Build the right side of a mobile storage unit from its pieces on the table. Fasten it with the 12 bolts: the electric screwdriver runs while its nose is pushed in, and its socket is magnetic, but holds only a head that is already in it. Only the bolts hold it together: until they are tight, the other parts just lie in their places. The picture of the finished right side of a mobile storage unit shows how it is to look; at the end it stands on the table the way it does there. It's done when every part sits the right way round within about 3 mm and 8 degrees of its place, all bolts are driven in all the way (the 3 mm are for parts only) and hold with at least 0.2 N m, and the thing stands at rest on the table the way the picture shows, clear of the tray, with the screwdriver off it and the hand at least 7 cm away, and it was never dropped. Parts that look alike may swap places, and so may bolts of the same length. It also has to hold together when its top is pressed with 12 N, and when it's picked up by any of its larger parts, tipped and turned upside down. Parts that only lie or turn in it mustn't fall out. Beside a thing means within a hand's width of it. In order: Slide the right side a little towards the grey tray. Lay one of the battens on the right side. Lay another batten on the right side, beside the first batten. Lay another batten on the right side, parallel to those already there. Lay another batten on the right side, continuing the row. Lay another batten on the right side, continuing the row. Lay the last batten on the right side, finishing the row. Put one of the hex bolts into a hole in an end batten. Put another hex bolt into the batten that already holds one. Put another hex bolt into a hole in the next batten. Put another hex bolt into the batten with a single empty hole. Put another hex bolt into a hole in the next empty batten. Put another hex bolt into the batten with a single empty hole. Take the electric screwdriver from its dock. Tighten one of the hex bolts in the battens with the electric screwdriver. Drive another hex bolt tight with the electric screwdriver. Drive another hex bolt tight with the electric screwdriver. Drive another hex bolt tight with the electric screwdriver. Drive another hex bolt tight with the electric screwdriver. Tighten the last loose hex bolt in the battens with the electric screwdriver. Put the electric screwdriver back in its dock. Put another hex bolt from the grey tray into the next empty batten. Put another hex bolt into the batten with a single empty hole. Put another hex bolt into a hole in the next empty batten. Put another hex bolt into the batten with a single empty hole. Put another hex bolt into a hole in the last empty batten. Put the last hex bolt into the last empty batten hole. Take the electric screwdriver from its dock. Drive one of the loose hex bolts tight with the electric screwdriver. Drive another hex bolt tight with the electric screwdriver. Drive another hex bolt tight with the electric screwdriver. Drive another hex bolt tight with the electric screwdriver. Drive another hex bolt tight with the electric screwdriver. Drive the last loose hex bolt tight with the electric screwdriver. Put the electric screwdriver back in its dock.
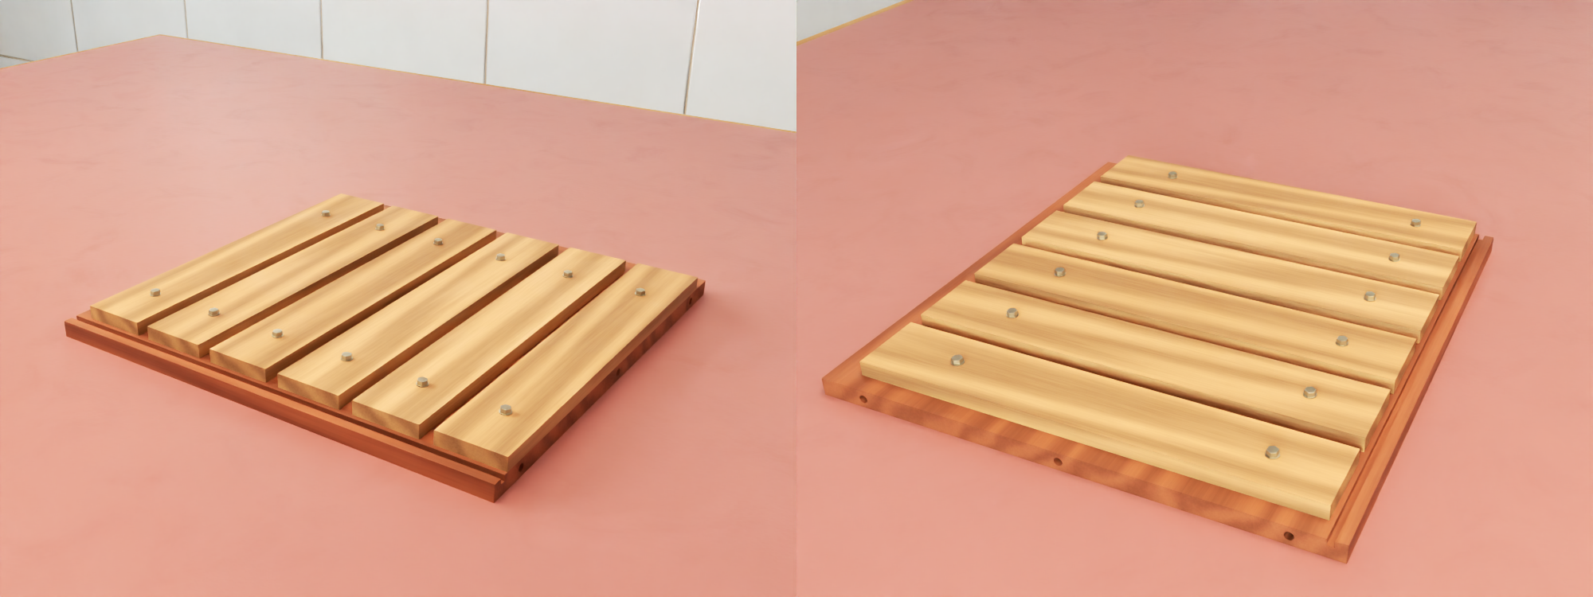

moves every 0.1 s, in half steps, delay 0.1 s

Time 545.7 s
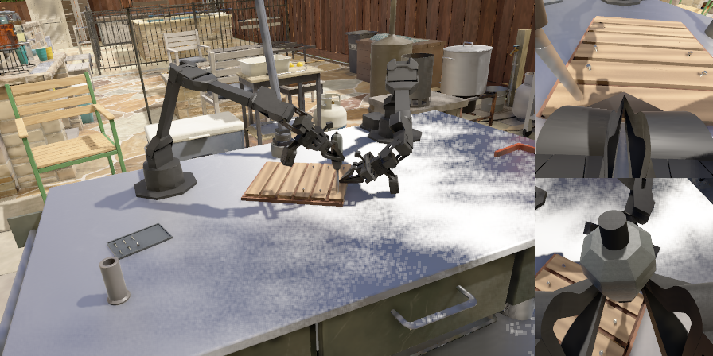C523 R543605520572568515516505401031 L544632534422557525528497596000

hold
hold
R496516499
hold
hold
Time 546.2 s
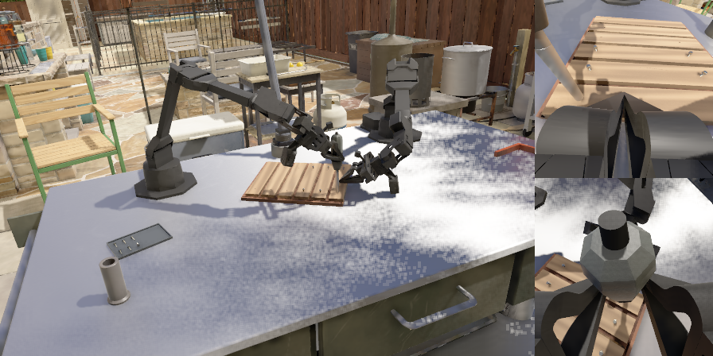C523 R543606520572568515516505401031 L544632534422557525528497596000

hold
hold
R496516499
L493482495
R496518499 L493484495
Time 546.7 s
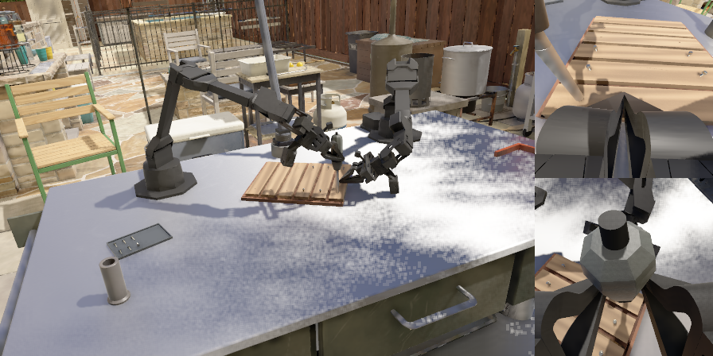C523 R543606520572568515516505401031 L544632534422557525528497596000

L495486496
L494490498
L496494499497502501500
L498500499498502499500
L499502502
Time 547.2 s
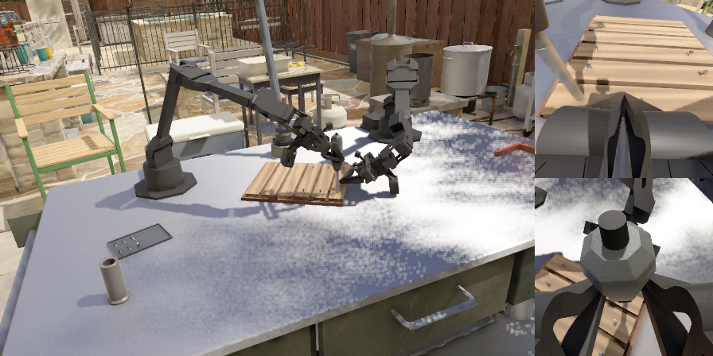C523 R543606520572568515516505401031 L544633534422557525528497596000

R496516501 L499502502499502497500
L501504503
hold
R497516501499498504500
hold
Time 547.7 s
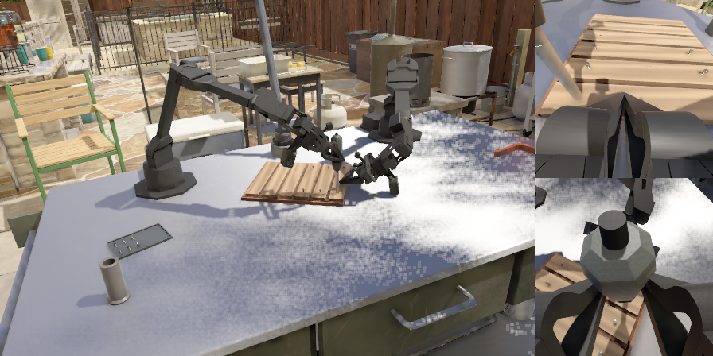C523 R543606520572568515516505401031 L544633534422557525529497596000

hold
hold
hold
hold
hold
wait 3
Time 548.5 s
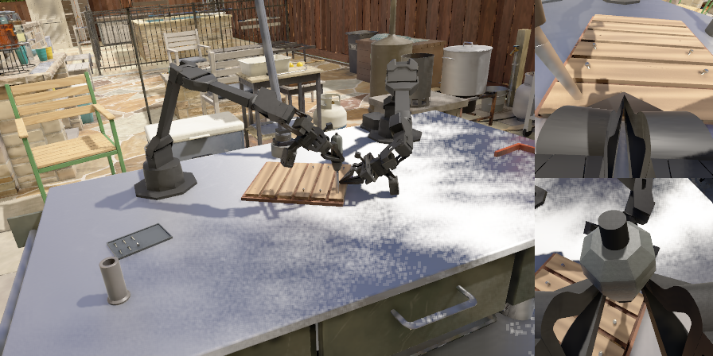C523 R543606520572568515516505401031 L544633534422557525529497596000

hold
hold
hold
hold
hold
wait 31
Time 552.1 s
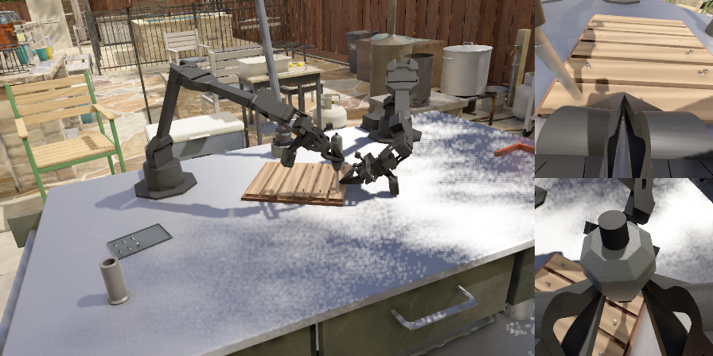C523 R543606520572568515517505401031 L544633534422557525529497596000

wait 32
L501504503
R496514501
R497510501499500502500 L501506504
R500504500
R502496501500500500500
R504490499
R505482498499500497500
R507476498499500496500
R510470497498502493500
R510462495
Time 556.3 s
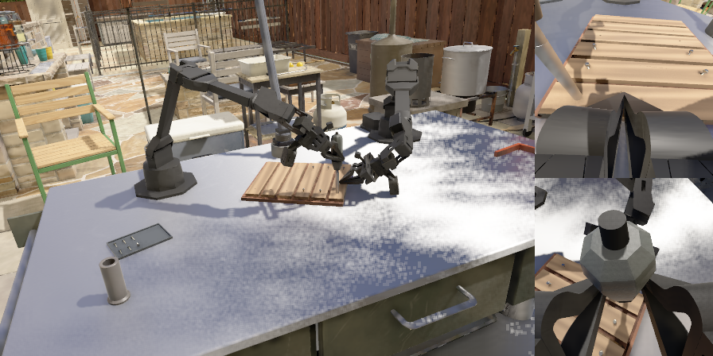C523 R543606520572568516516505402031 L544633534422557525529497596000

R512456496497502490500
R513448494
R513438494496502488500
R511424493495502485500
R508410494 L502504505
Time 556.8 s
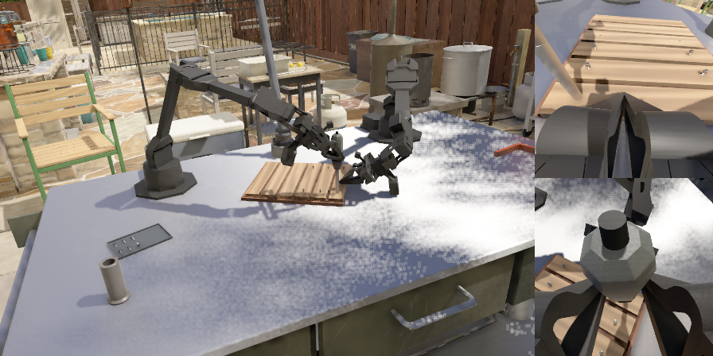C523 R543605520571568516516506401031 L544633534422557525528497596000

R504398495 L501500503
R489390500495500485500 L500490500
R474392508 L497478497496500499500
R455408512 L496466494493500502500
R441432515495502490500 L493456489490500503500
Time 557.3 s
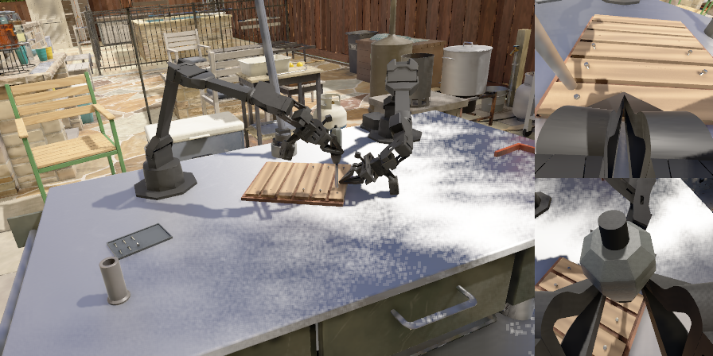C523 R542599521572567516517505402031 L544633534422557526529496596000

R447452513 L491448488
R459464507496504492500 L491444488488500504500
R475478499498504493500 L491442488
R487490495499502496500
R494488494
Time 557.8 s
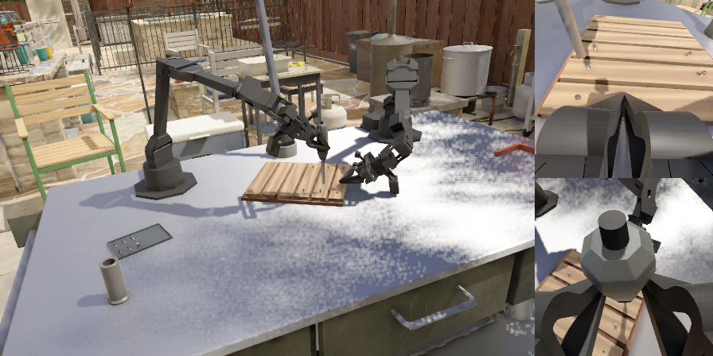C523 R533598523572568515516505401031 L545632534422557525528496596000

R498482493498502493500 L493452489
hold
hold
hold
hold
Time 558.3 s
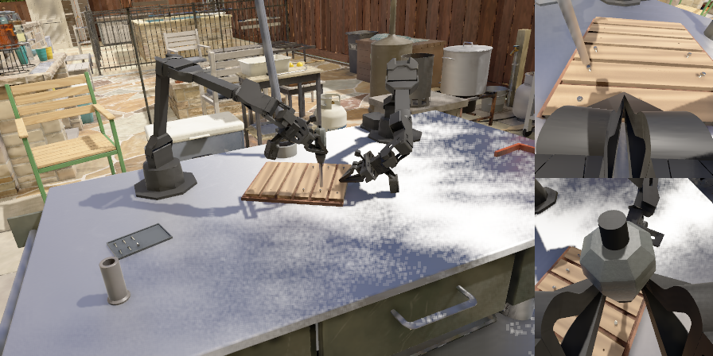C523 R532601523572568516516506401031 L544631534422557525528497596000

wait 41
R504468495
R503462497497502490500
R503458499
R500460500495502490500
R500462500
R500462500
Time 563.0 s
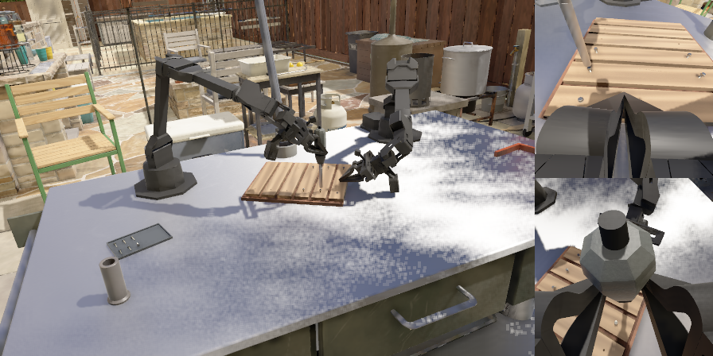C523 R532602523571568515515506401031 L544631534422557525528497596000

R502462501
R502464501
R500466500
R500466500496500492500
hold
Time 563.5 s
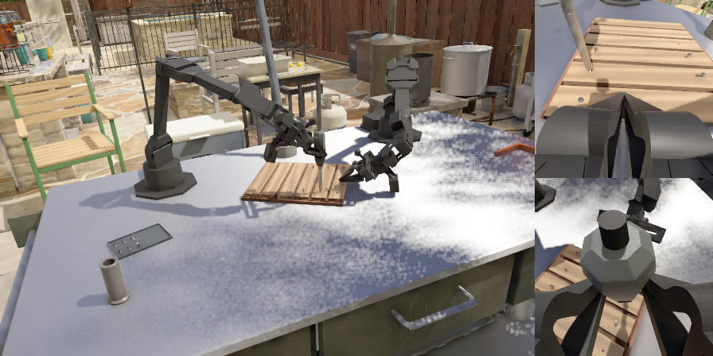C523 R531603523572568515515506401031 L544631534422557525528497596000

hold
hold
hold
hold
hold
hold
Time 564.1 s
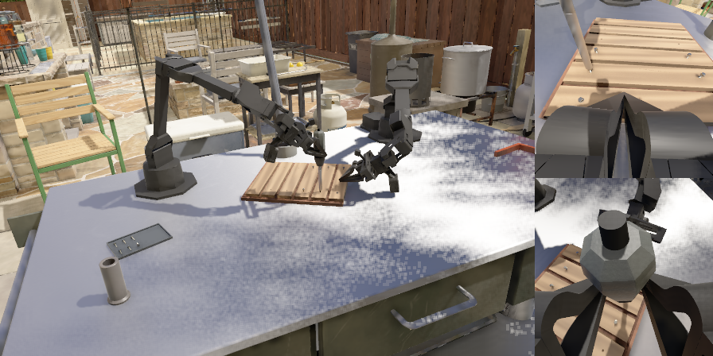C523 R531603523572568515516505401031 L544631534422557525528497596000

hold
hold
hold
hold
hold
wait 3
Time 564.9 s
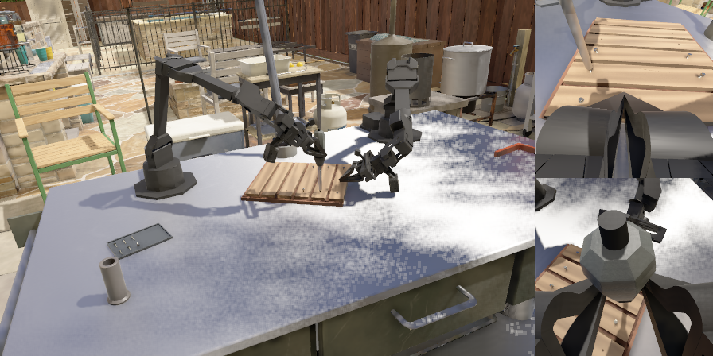C523 R531603523572568515516505401031 L544631534422557525528497596000

hold
R503466499
R503470499
R501474498498502495500
R501476498
R498476499
R496478499
R494478500497502497500
R496480499
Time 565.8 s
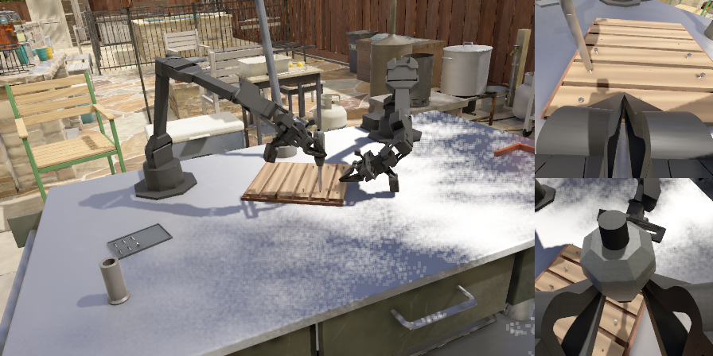C523 R531603523572568515515505401031 L544631533422557525528497596000

R501480498
R503482497
R507482498
R508482496498498495500
hold
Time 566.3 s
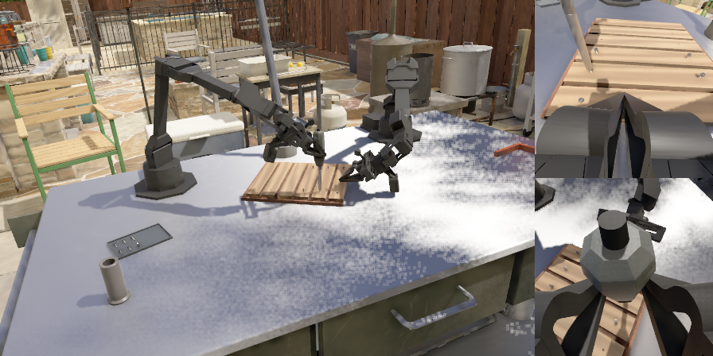C523 R531603523572568514515505401031 L544631533422557525528497596000

R505482498
R501482498499500497500
R501484498
R499484497
hold
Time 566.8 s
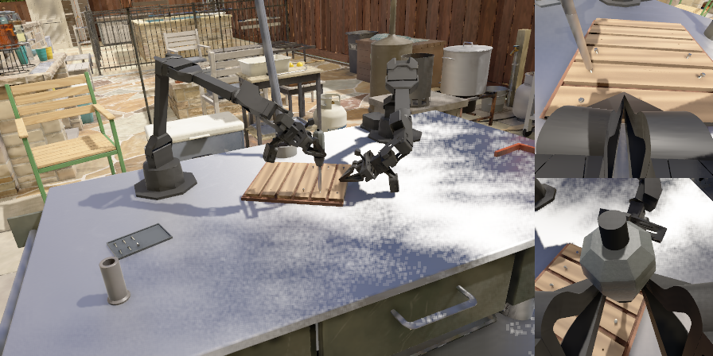C523 R531603524572568515516505401031 L544631533422557525528498596000

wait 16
R499486497
R501490498
R499496497500500500500
R499500497
R499504497
R499508497499500502500
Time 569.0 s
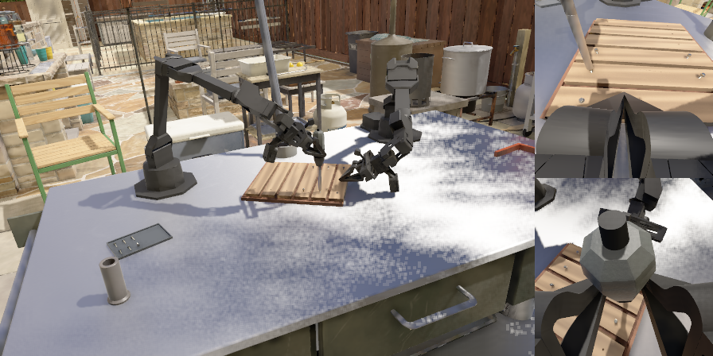C523 R531603524572568515516505401031 L544631533422557524528498596000

R499508497
R496508499
R496508499
hold
hold
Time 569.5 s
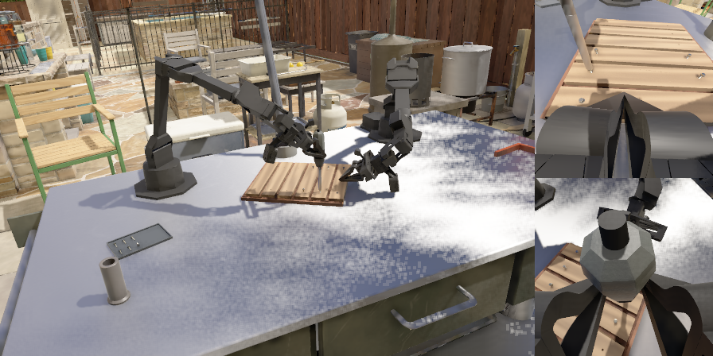C523 R531604523572568515515505401031 L544631533422557524528498596000

hold
hold
hold
hold
R498506499
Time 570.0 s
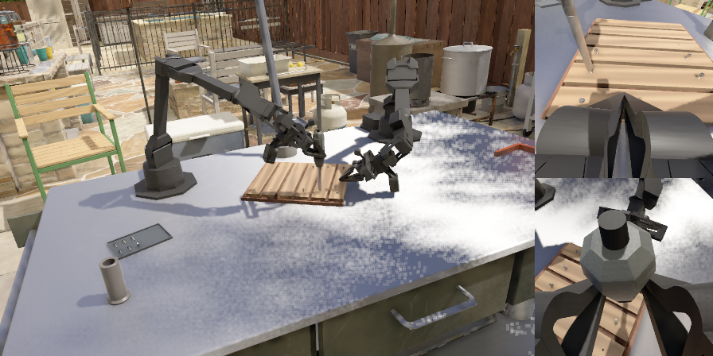C523 R531604523572568515515505401031 L544631533422557524528498596000

hold
hold
hold
hold
hold
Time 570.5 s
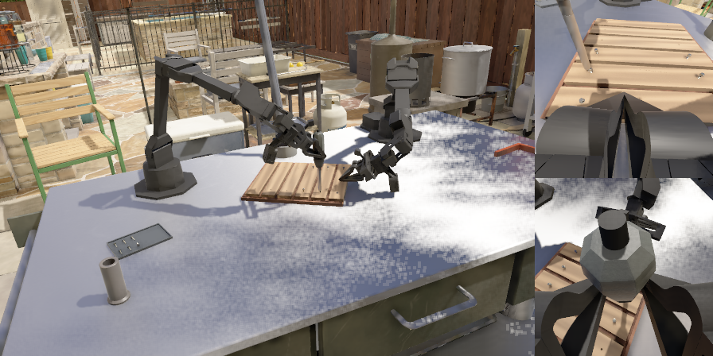C523 R530604523572568514515505401031 L544631533422557524528498596000

hold
hold
hold
hold
hold
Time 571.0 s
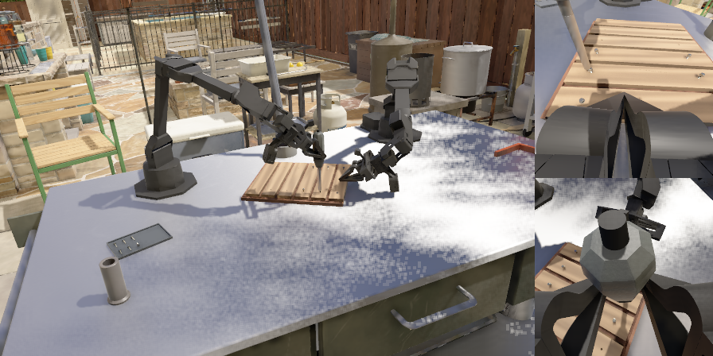C523 R530604523572568514515505401031 L544631533422557524528498596000

hold
L494464494492500504500
L493476495495500502500
L495484496
L494488498497500503500
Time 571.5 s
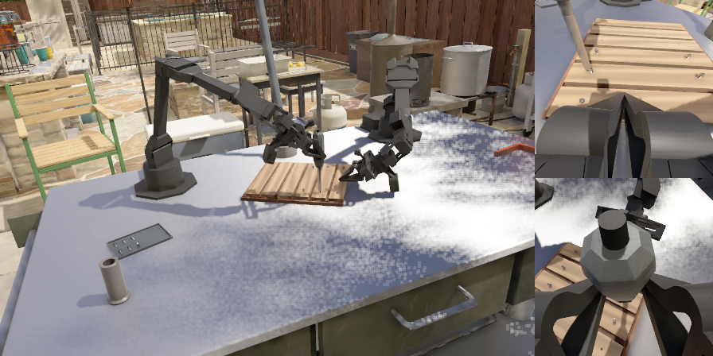C523 R530604523572568514515505401031 L544631533422558524528498596000

L494494498
L494498500
L496502501497502501500
L497504501
L499504504498502499500
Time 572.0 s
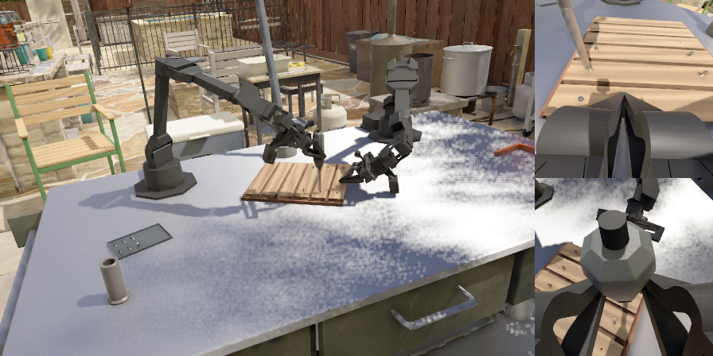C523 R530604523572568514515505401031 L544632533422557524528498596000

L499504504499502497500
L501504504
L501506504
hold
hold
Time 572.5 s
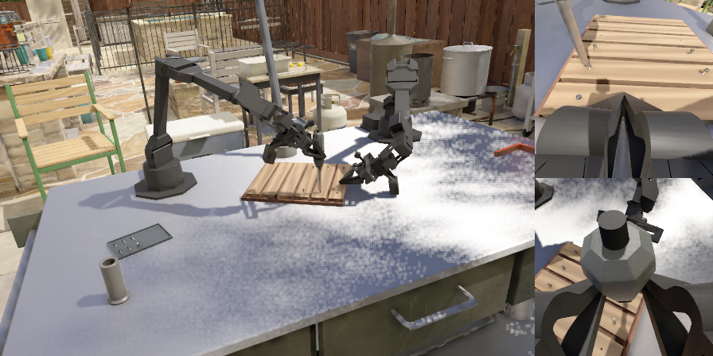C523 R530604523572568514515505401031 L544633534422558525529498596000

hold
hold
hold
hold
hold
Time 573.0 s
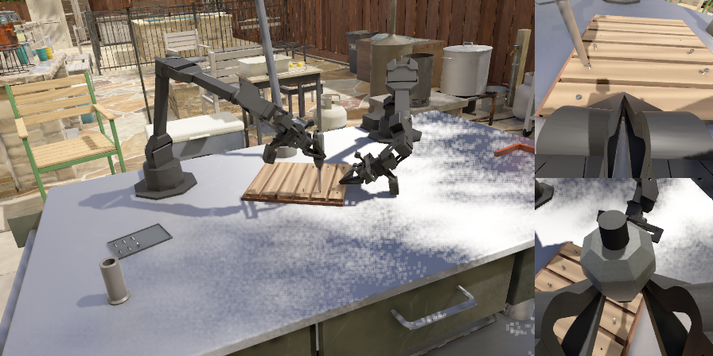C523 R530604523572568514515505401031 L544633534422557525529498596000

R499502502
R500496500498500499500
R501480498497500497500
R506460496496500492500
R508444496495500490500
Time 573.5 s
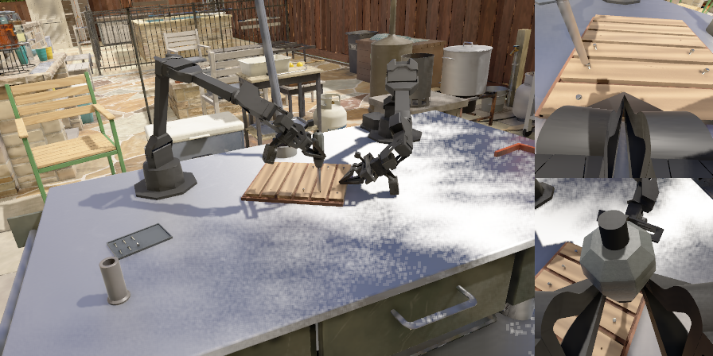C523 R530604523572568514515505401031 L544633534422557525529498596000

R511436498
R513428498496500488500
R517420500
R517428500498500489500
R516444502499500491500
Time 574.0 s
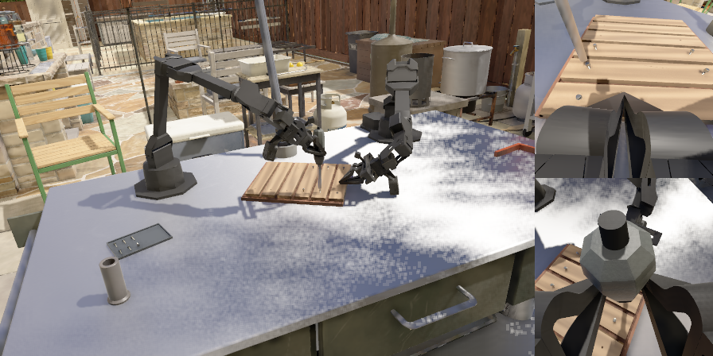C523 R531601523571568515515505401031 L544633534422557525528498596000

R514458503
R510472501498500493500
R508476501
R506478500
hold
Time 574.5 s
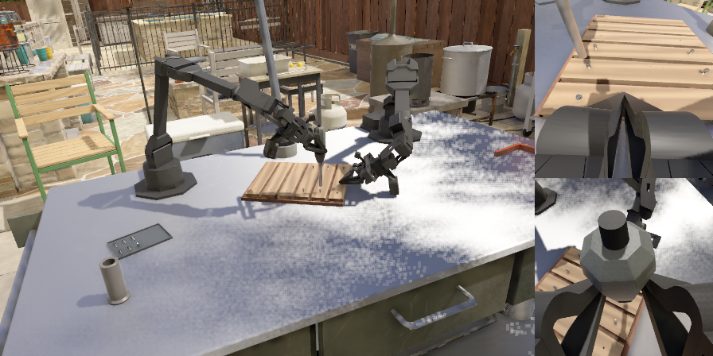C523 R531600523572568515515506401031 L544633534422557525528498596000

R506478500
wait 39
R504478499
R505480498
R504482499
R504486501
R502490501499502496500
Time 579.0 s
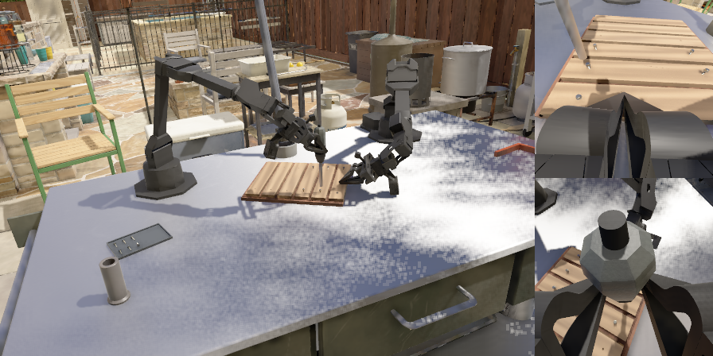C523 R532600523572568515516506401031 L544633534422557524528498596000

R502490501
R504492501
R504492501
R504492501
R503490503
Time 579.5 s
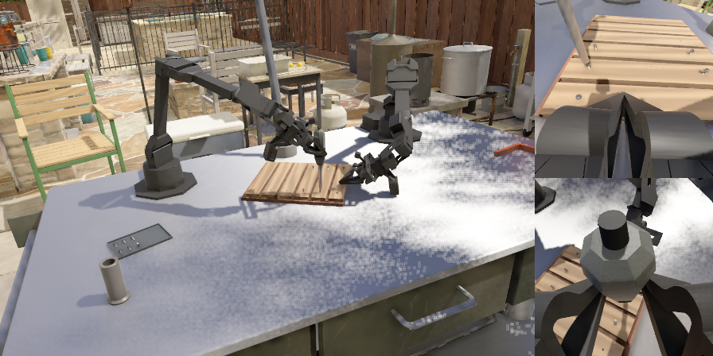C523 R531602523572568515515506401031 L544633534422557524528498596000

R503488503
R503486503
R504484501
hold
hold
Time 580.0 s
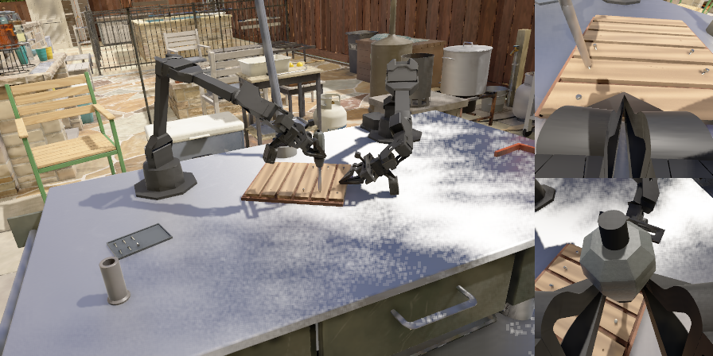C523 R531604523572568515515506401031 L544633534422557524528498596000

hold
hold
hold
hold
hold
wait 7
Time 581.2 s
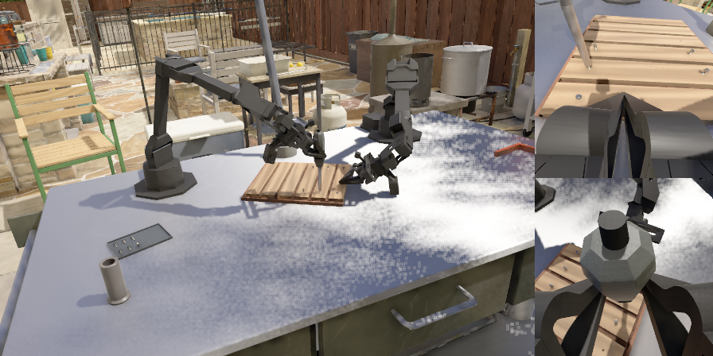C523 R531604523572568515515506401031 L544633534422557524528498596000

hold
R504484501499500497500
R504490501
R502494501
R502498501498500499500
R499502502
R497508501497498501500
R497510501
R497510501
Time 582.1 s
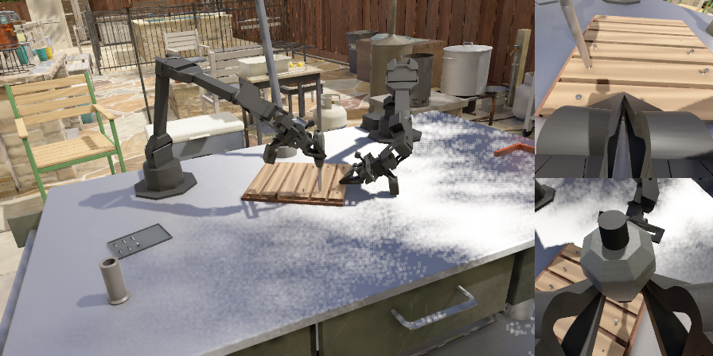C523 R531604523572568515515506401031 L544633534422557524528498596000

R497512501499498502500
hold
hold
R496510501 L499506502
hold
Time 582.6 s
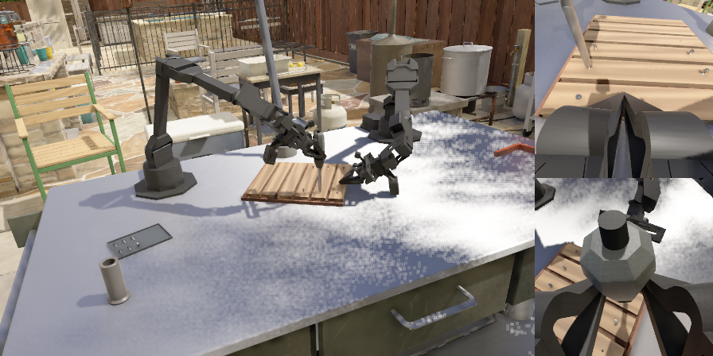C523 R531604523572568515515506401031 L544633534422557524528498596000

hold
R496512501
hold
hold
hold
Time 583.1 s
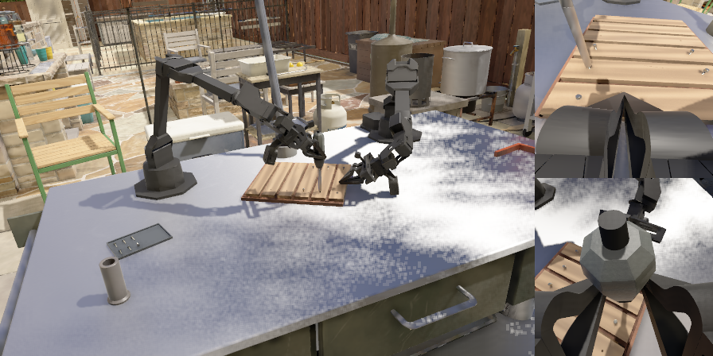C523 R531605523572568515516505401031 L544633534422557524528498596000

R496512501
hold
hold
hold
R496512501
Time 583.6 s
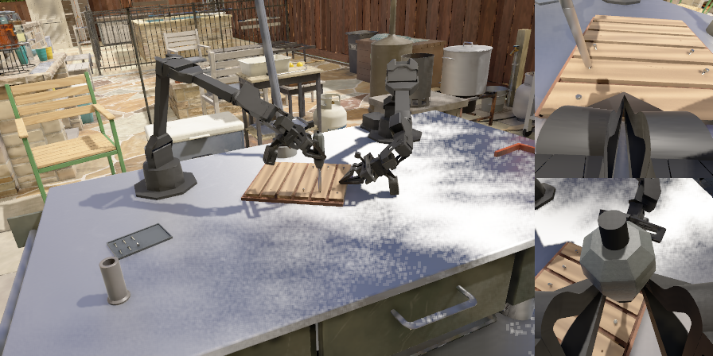C523 R531605523572568515516505401031 L544633534422557524528498596000

hold
R497514501
hold
hold
hold
